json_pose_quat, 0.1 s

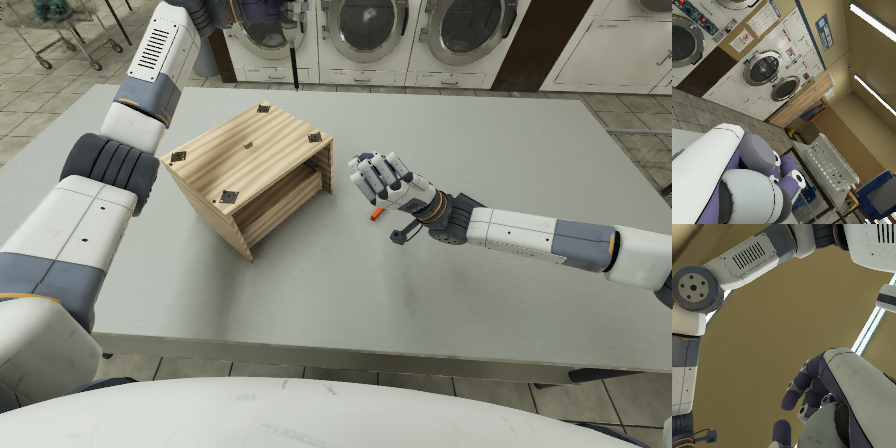R 472 0 304, 60 65 47, -80 45 41, 2, tips 18 34 106, 18 60 108, 7 43 74, -10 40 66, -22 39 59. L 695 84 452, -37 -93 -1, -93 37 -5, 0, tips 35 -65 102, 20 -40 66, 6 -39 66, -9 -34 61, -22 -33 58. Base. Camera 122 7 592, 58 5 -81, 9 -100 0
{"right": {"position": [0.472, 0.000, 0.304], "rotation": [0.681, -0.089, 0.509, 0.519], "gripper": 0.002, "thumb": [0.018, 0.034, 0.106], "index": [0.018, 0.060, 0.108], "middle": [0.007, 0.043, 0.074], "ring": [-0.010, 0.040, 0.066], "little": [-0.022, 0.039, 0.059]}, "left": {"position": [0.695, 0.084, 0.452], "rotation": [0.572, 0.382, -0.599, 0.409], "gripper": 0.000, "thumb": [0.035, -0.065, 0.102], "index": [0.020, -0.040, 0.066], "middle": [0.006, -0.039, 0.066], "ring": [-0.009, -0.034, 0.061], "little": [-0.022, -0.033, 0.058]}, "base": [0.000, 0.000, 0.000]}

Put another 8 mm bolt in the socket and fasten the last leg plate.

{"right": {"position": [0.473, 0.000, 0.304], "rotation": [0.681, -0.088, 0.510, 0.519], "middle": [0.006, 0.043, 0.074], "ring": [-0.010, 0.041, 0.065], "little": [-0.021, 0.040, 0.058]}, "left": {"position": [0.695, 0.083, 0.452], "rotation": [0.571, 0.383, -0.601, 0.408], "thumb": [0.034, -0.067, 0.100], "index": [0.021, -0.047, 0.057], "middle": [0.005, -0.046, 0.057], "ring": [-0.010, -0.043, 0.054], "little": [-0.021, -0.042, 0.047]}, "base": [0.000, -0.023, 0.117]}
